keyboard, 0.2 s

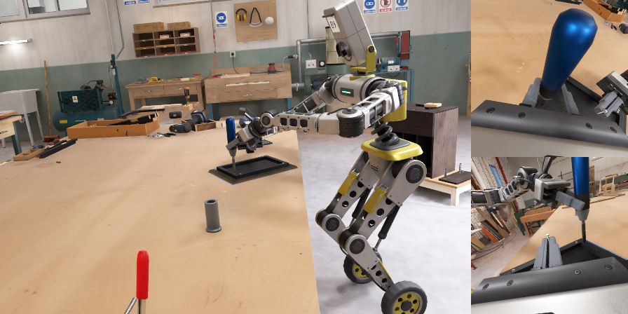R 39 421 1701, 13 0 -99, -99 0 -13, 2. L -44 378 1590, -71 52 47, 55 1 84, 34. Base. Camera 521, -2 26 97, 100 8 0

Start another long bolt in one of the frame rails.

R> z2 L> x10
